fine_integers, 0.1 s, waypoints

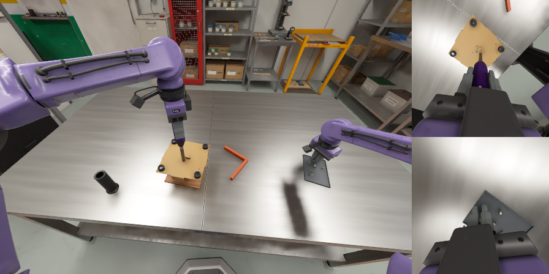R 526 -536 18, 8 -21 -97, -93 -36 0, 9. L 487 67 259, -1 0 -100, -97 -25 1, 34. Base. Head -3 45. Camera 131 -4 584, 71 -3 -71, -5 -100 0
52602,-53635,1788,24724,-17032,2856,918,48726,6721,25920,24858,-19155,-97,3361,0,0,0,-462,7865

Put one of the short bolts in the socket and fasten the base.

52593,-53630,1789,24724,-17030,2856,960,48739,6706,25208,24986,-19002,-98,2361,13,4,-4,-488,7865
